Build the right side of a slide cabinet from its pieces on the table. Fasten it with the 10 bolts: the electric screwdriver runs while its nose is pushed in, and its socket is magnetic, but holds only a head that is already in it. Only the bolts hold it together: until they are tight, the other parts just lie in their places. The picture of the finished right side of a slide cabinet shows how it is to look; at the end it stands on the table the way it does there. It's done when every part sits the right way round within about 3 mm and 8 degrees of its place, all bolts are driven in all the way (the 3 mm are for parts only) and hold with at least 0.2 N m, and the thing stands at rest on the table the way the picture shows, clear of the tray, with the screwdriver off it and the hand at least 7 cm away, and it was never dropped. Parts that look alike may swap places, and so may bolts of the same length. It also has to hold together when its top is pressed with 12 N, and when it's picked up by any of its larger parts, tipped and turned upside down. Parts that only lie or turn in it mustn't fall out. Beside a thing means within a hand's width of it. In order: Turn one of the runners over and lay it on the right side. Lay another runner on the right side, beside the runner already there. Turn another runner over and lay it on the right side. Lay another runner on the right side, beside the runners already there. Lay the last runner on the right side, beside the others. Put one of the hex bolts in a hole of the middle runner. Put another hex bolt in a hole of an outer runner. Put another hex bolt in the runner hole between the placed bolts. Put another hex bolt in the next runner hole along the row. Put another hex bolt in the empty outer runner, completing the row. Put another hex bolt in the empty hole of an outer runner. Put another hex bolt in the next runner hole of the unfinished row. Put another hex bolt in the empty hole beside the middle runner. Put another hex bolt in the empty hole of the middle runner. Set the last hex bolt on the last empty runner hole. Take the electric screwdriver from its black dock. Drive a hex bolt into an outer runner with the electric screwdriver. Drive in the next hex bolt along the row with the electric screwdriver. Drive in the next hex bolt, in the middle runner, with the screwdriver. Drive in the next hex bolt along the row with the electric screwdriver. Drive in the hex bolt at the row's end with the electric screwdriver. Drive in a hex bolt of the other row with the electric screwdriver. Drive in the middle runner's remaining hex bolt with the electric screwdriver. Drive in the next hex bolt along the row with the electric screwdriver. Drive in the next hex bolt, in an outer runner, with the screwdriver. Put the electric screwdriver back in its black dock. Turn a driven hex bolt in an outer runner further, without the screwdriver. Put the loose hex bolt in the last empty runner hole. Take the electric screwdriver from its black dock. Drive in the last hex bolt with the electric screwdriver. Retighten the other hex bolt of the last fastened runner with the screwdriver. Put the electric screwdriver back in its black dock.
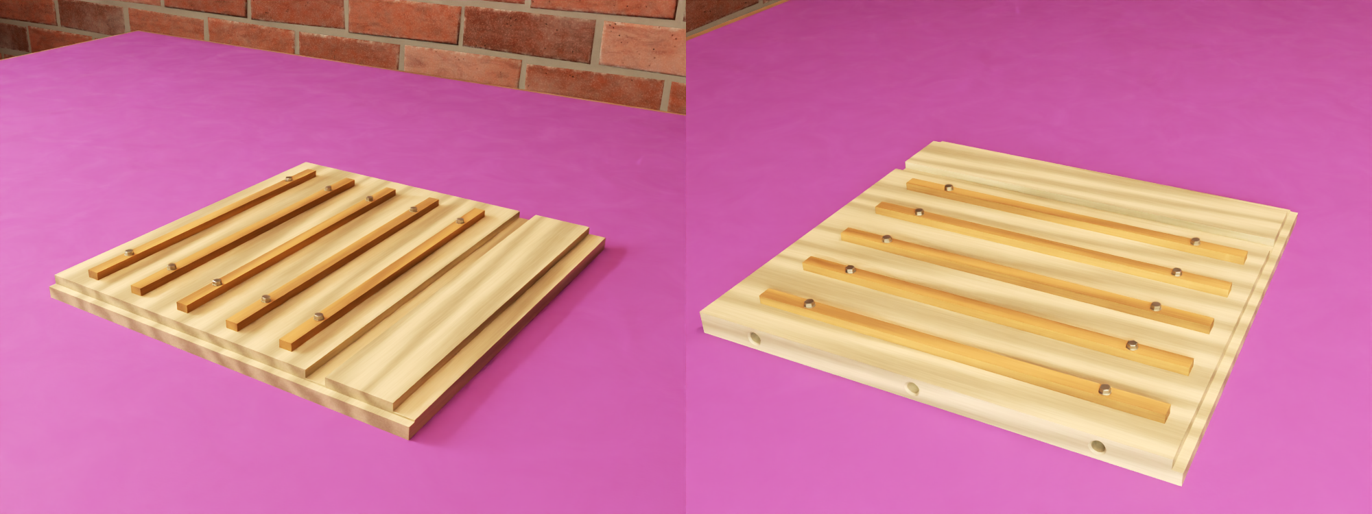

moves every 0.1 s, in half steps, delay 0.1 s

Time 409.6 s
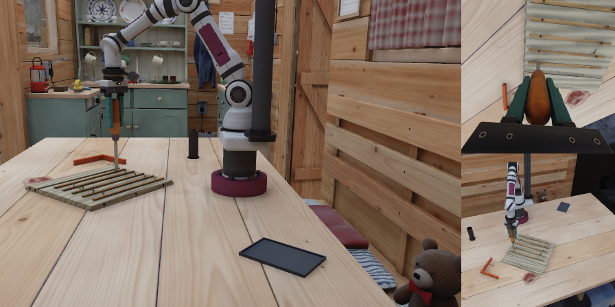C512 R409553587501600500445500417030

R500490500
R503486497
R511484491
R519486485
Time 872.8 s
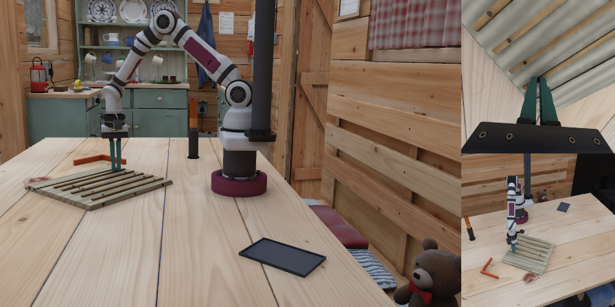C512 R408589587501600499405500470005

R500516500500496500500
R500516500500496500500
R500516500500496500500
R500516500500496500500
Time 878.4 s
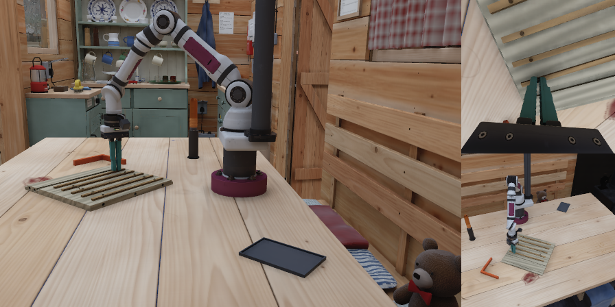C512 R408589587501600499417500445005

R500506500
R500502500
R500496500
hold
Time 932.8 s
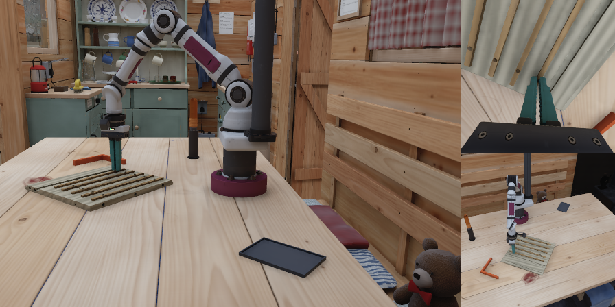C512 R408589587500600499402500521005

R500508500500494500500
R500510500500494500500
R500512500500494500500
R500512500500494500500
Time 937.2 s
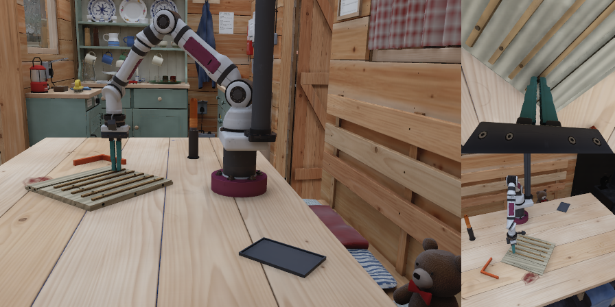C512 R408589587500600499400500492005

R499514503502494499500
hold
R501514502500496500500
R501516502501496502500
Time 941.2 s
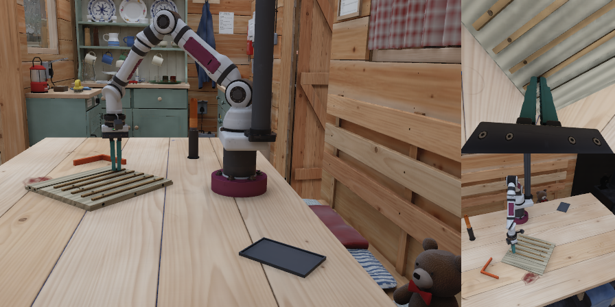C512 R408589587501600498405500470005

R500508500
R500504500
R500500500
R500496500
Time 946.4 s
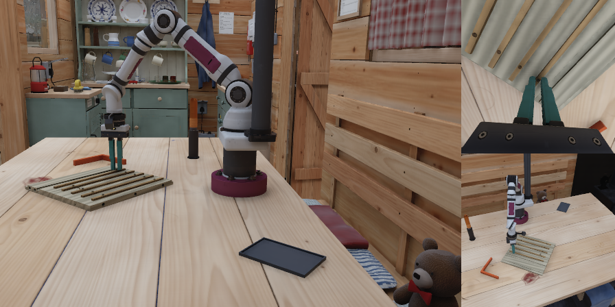C512 R408589587500600499400500503010

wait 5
R500500500500500500490
hold
hold
hold
hold
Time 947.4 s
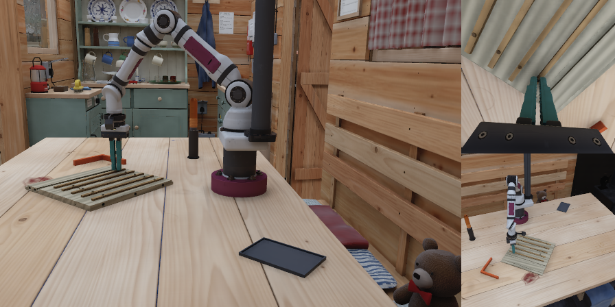C512 R408589587500600499400500503005

hold
hold
hold
hold
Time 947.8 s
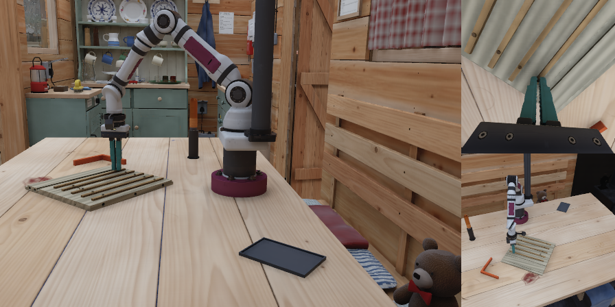C512 R408589587500600499400500503005

hold
hold
hold
R500502500500498500500
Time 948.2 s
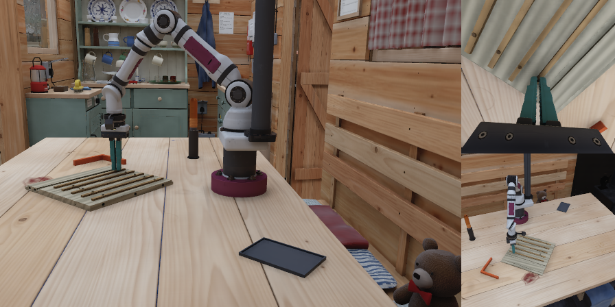C512 R408589587500600499400500503005

R500506500500496500500
R500508500500494500500
R500510500500494500500
R500512500500494500500
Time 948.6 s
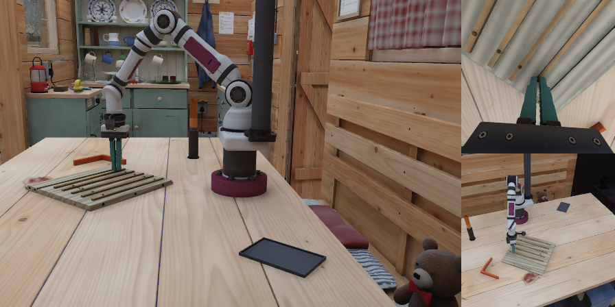C512 R408589587500600499400500500005

R500514500500494500500
R500516500
R501516502500496500500
R501516502500496500500
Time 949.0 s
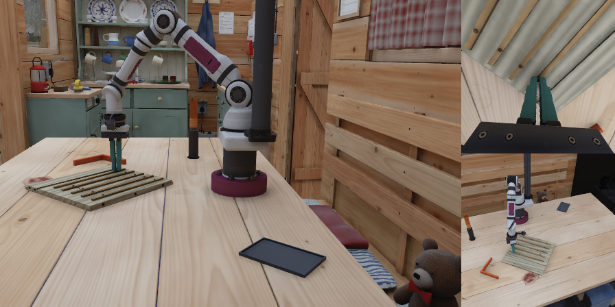C512 R408589587500600499400500497005

R501516502500496500500
R501516502502496499500
R501516502502496499500
R500516500500496500500
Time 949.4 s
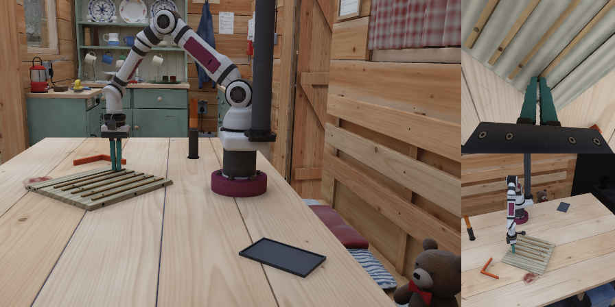C512 R408589587500600499400500495005

R500516500500494500500
hold
R498516501500496500500
R498516501500496500500
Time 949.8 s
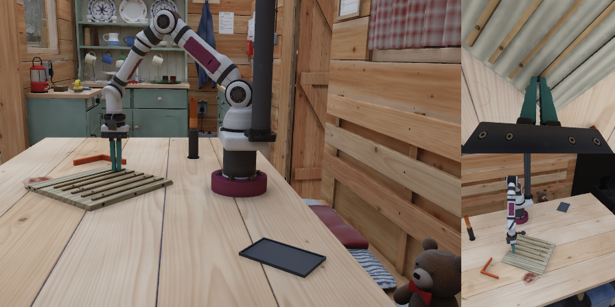C512 R408589587500600499400500492005

R498516501500494500500
R501516502501494502500
R501516502501494502500
hold
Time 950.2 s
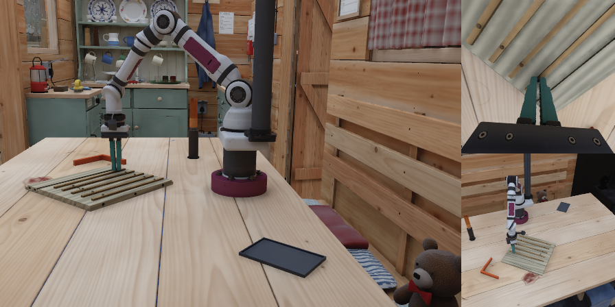C512 R408589587500600499401500490005

R500516500502496499500
R500516500502494499500
hold
R500516500500494500500
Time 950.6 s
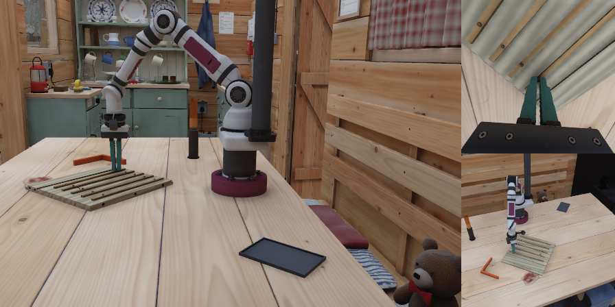C512 R408589587500600499401500487005

hold
R500516500500496500500
R500516500500496500500
R500516500500494500500
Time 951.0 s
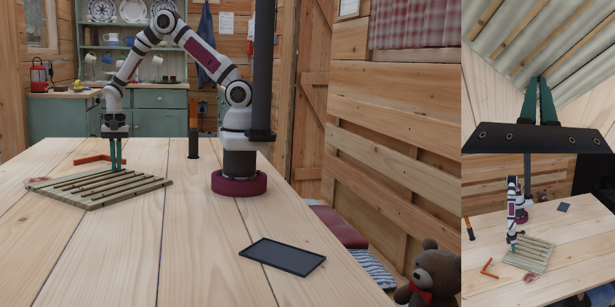C512 R408589587500600499401500485005

hold
R500516500500494500500
hold
R500516500500496500500
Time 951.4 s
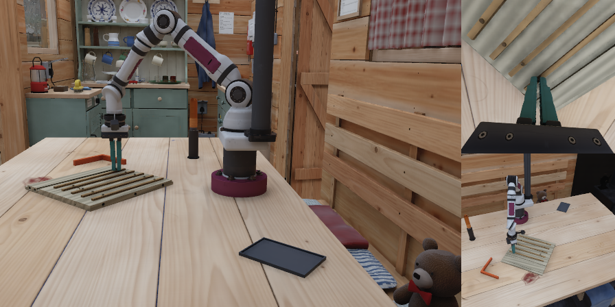C512 R408589587500600499402500482005

R500516500500496500500
R500516500500494500500
R500516500500494500500
hold
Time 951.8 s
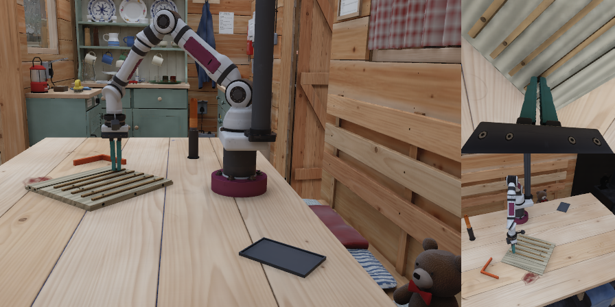C512 R408589587500600499402500480005

R500518500500496500500
R500518500500494500500
R500518500500494500500
R500518500500494500500
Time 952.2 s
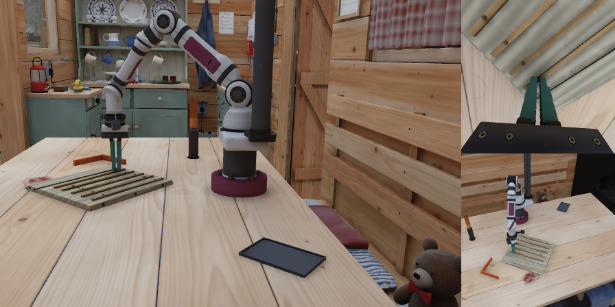C512 R408589587500600499403500478005

hold
R500518500500496500500
R500516500500494500500
R498516501500494500500
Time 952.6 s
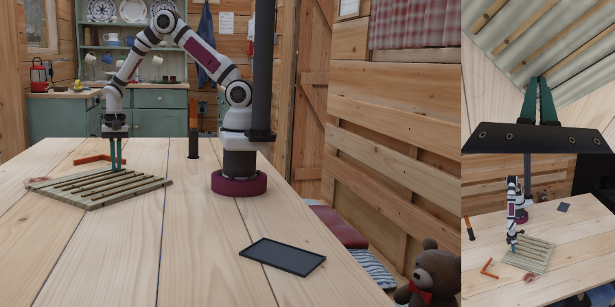C512 R408589587500600499403500475005

R498516501500494500500
hold
R498516501500496500500
R498516501500496500500
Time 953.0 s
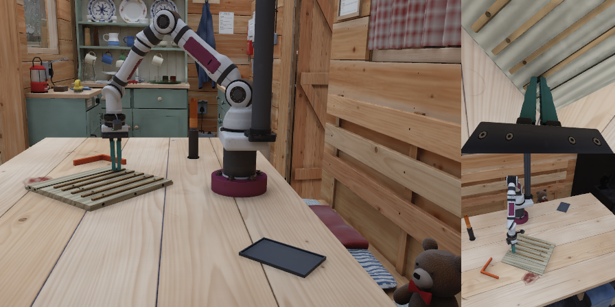C512 R408589587501600499404500472005

R498516501501494502500
hold
R498516501500496500500
R498516501500496500500
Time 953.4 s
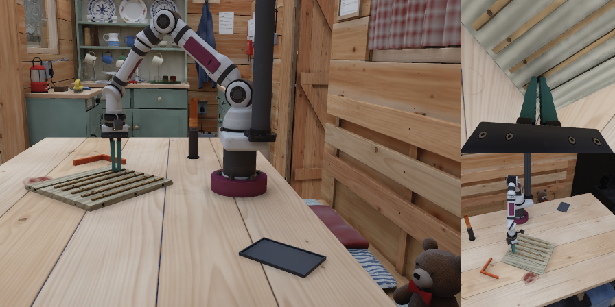C512 R408589587500600499405500470005

R500516500500494500500
hold
R500516500501496502500
R500516500500496500500
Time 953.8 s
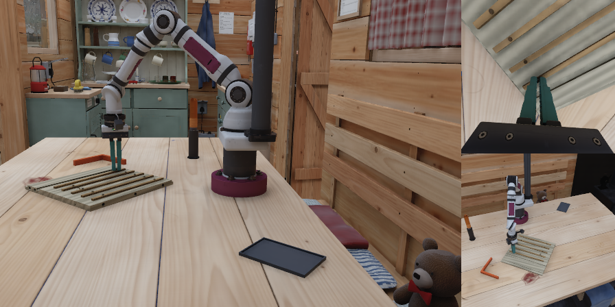C512 R408589587501600499405501468005

R500516500500494500500
hold
R500516500500496500500
R500516500500496500500
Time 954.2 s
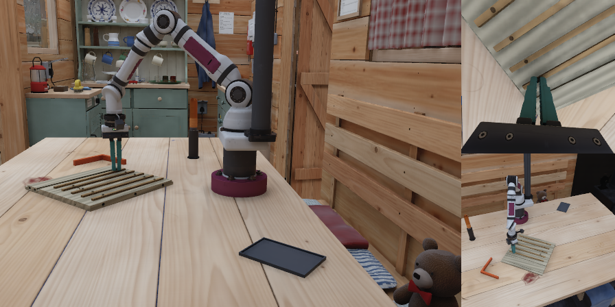C512 R408589587501600499406500465005

R500516500500494500500
hold
R498516501500496500500
R500516500500494500500
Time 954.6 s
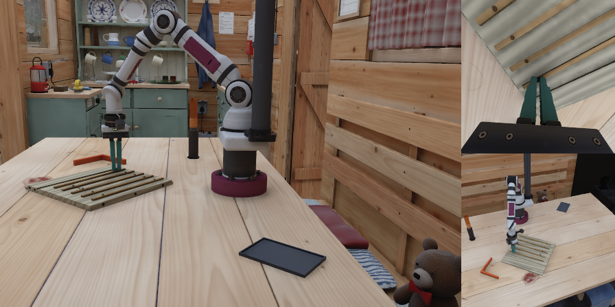C512 R408589587501600499407500463005

hold
R500516500500496500500
R500516500500496500500
R500516500500494500500
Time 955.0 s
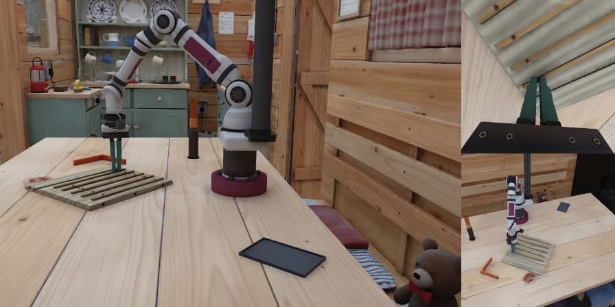C512 R408589587501600499408500461005

hold
R500516500500496500500
R500516500500494500500
hold
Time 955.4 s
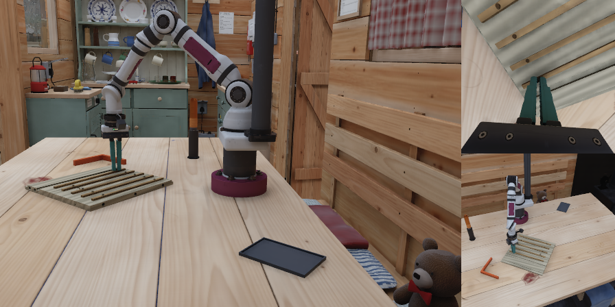C512 R408589587501600499409500458005

R500518500500496500500
R500518500500496500500
R500518500500494500500
hold
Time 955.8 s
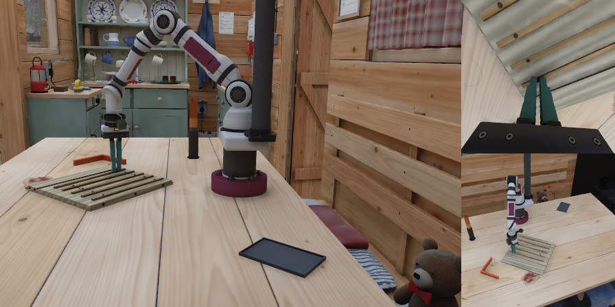C512 R408589587501600499410500456005

R500518500500494500500
hold
R500518500501496502500
hold
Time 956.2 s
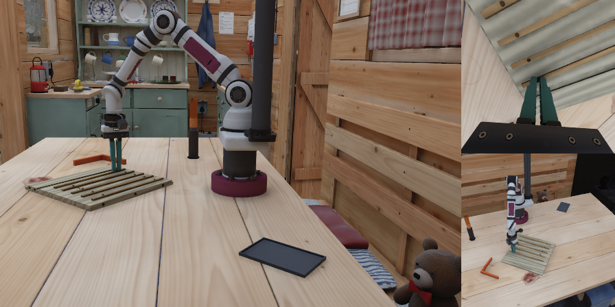C512 R408589587501600499411500454005

R500518500500498500500
hold
hold
hold
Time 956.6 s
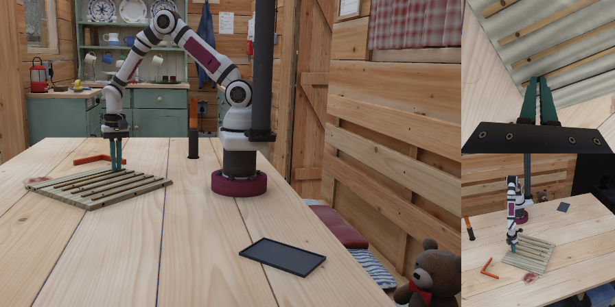C512 R408589587501600499412500453005

R500514500
R502510499
R501506497
R502502499
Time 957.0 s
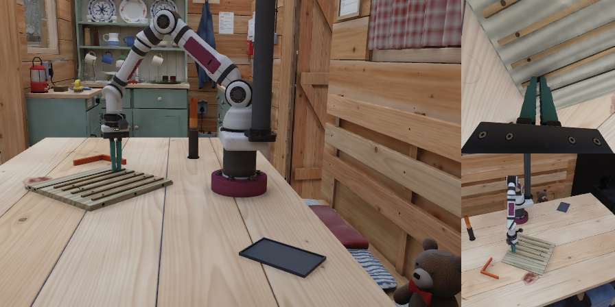C512 R408589587501600499412500453005

R502500499
R502500499500498500514
R502500499500498500506
hold
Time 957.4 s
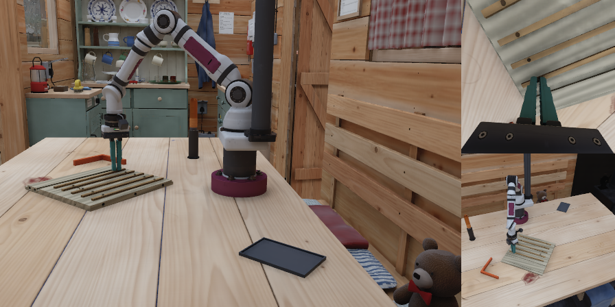C512 R408589587500600499412500453005

hold
hold
hold
hold
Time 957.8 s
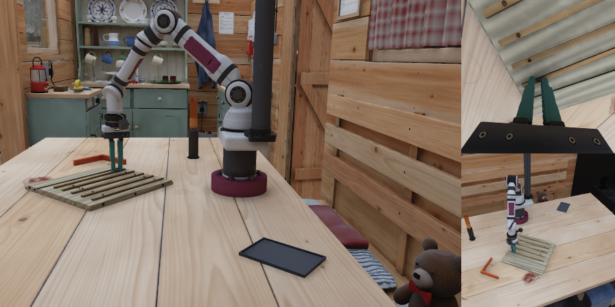C512 R409589587500600499412500452011

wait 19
R500500500500504500503
R500498500500532500500
R500498500500564500500
R500500500500558500496
R500500500500528500500
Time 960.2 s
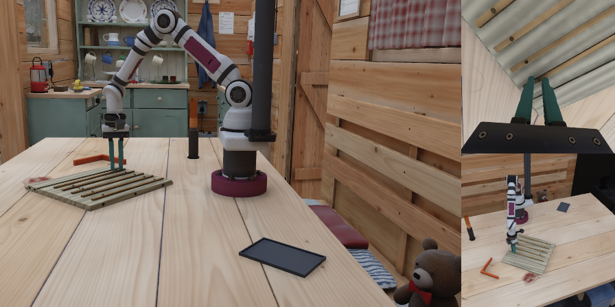C512 R409589587500600499404500473014

hold
R500500500500500500507
hold
hold
hold
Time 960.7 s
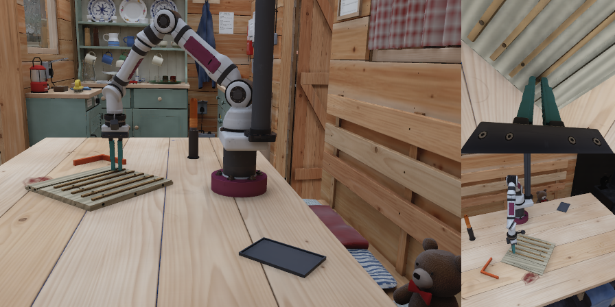C512 R409589587500600499401500485010

hold
hold
hold
hold
hold
hold
R499498498
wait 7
R500500500500500500490
hold
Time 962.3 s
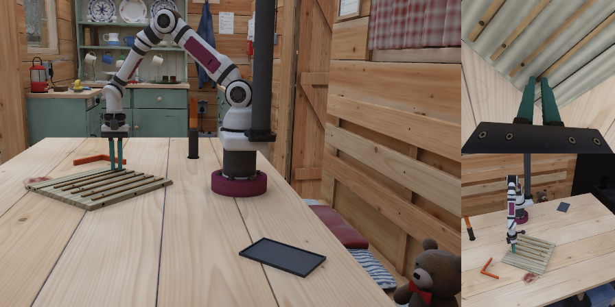C512 R408589587500600499401500485010

hold
hold
hold
hold
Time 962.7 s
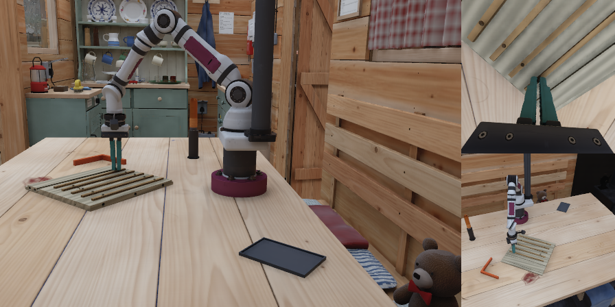C512 R408589587500600499401500485005

hold
hold
hold
hold
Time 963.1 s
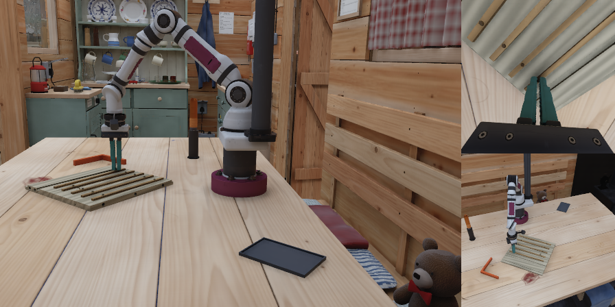C512 R408589587500600499401500485005

R500502500500498500500
R500504500500496500500
R501508502500494500500
R501510502500494500500
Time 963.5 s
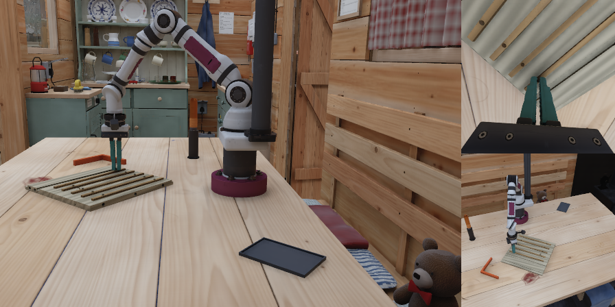C512 R408589587500600499401500483005

R501512502500494500500
R500512500
R500514500500494500500
R501516502
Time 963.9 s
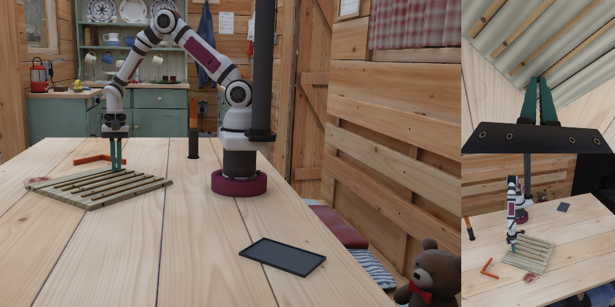C512 R408589587500600499402500480005

R499518503500496500500
R499518503502496499500
R499518503502496499500
R499518503500496500500
